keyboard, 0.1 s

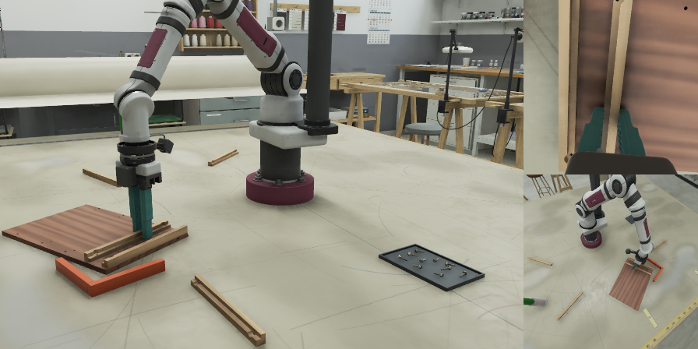R -227 355 897, 0 100 0, -83 0 55, 14. Camera 379, 0 26 97, 100 0 0

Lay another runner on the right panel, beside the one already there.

> z14
